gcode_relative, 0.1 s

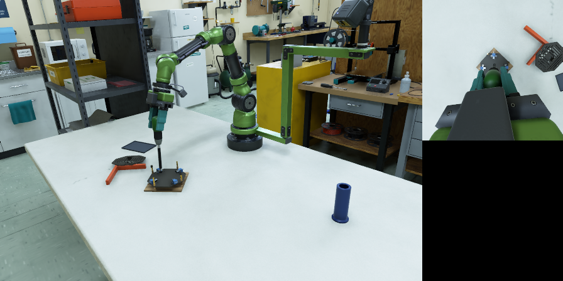R 472 32 234, 34 5 -94, 12 -99 -1, 36. Camera 946 965 590, -56 -73 -38, -77 63 -6

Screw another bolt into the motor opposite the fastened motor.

G91 G1 X-7.7 Y15.9 Z0.9 A0.4 B0.0 C0.8 S0.0
